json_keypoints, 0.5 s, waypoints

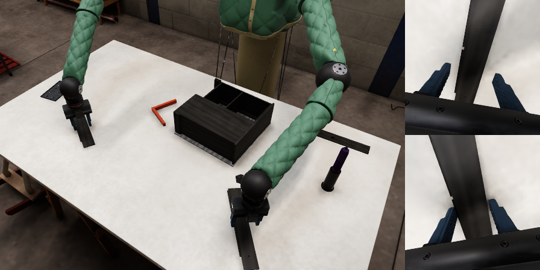R 955 -394 774, 4 -3 -100, -86 50 -5, 55. L 1016 470 820, 4 -4 -100, -62 79 -6, 72. Base. Camera 1524 628 1758, -59 -38 -71, -54 84 0
{"right": {"points": [949.3, -390.1, 893.9, 987.1, -412.8, 776.1, 922.1, -374.8, 772.0]}, "left": {"points": [1011.9, 474.9, 939.4, 987.9, 505.9, 817.0, 1044.6, 433.4, 822.2]}, "base": [0.0, 0.0, 0.000]}

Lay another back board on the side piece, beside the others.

{"right": {"points": [946.9, -386.4, 904.4, 977.9, -405.1, 786.2, 926.7, -375.2, 782.9]}, "left": {"points": [1012.3, 474.8, 939.3, 988.2, 505.9, 816.9, 1044.9, 433.4, 822.0]}, "base": [0.1, 0.0, 0.000]}
